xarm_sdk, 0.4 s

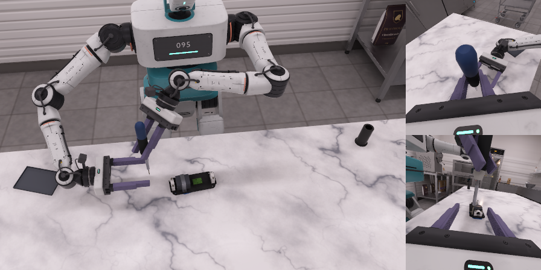R 455 -178 838, 1 100 -7, 100 -1 0, 85. L 465 -180 956, 45 -55 -70, -77 -63 0, 30. Base. Camera 1164 -101 1821, -65 11 -76, 16 99 0
right.set_servo_cartesian([455.3, -178.4, 838.0, 176.3, -86.2, 93.3])
right.set_gripper_position(563)
left.set_servo_cartesian([465.0, -180.5, 956.4, 179.8, -45.3, -50.6])
left.set_gripper_position(200)
base.move(0.0, 0.0, 0.0)

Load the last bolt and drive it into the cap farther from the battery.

right.set_servo_cartesian([455.0, -178.4, 837.7, 176.2, -86.1, 93.3])
left.set_servo_cartesian([465.0, -179.2, 959.0, 179.8, -45.3, -50.7])
left.set_gripper_position(0)
base.move(-0.1, 0.0, 0.0)
